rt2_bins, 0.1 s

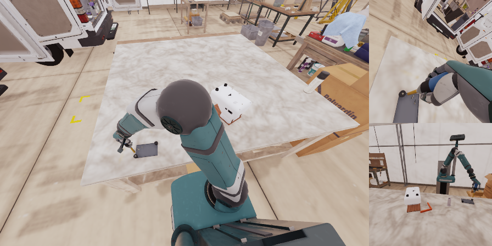R 382 423 179, 1 -10 -100, 55 83 -7, 28, tips 15 25 124, 24 69 125, 6 67 126. Base. Camera 13 162 800, 59 -10 -80, -17 -99 0

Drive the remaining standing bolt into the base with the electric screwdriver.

0 128 128 128 128 128 128 221 128 128 128 128 128 128 128 128 128 128 128 128
